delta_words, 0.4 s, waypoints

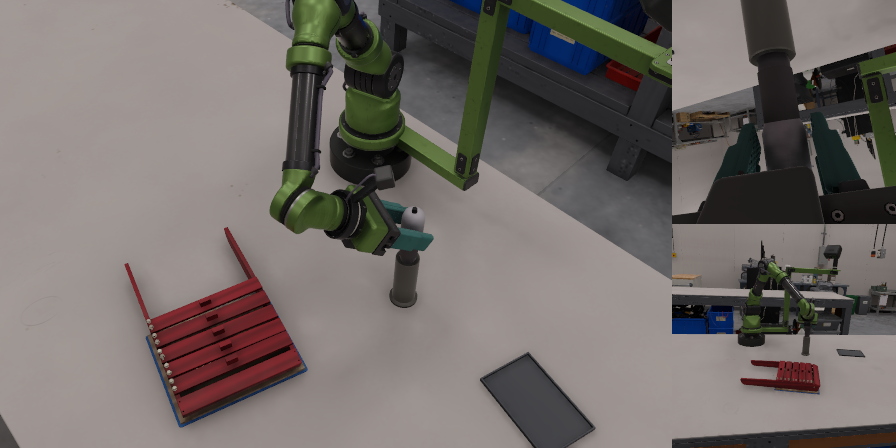R 116 739 683, 78 54 31, -37 0 93, 47. Camera 910, 0 73 68, 100 0 0

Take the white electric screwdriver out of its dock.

R right 1 down 1 tipaway 0 close 40
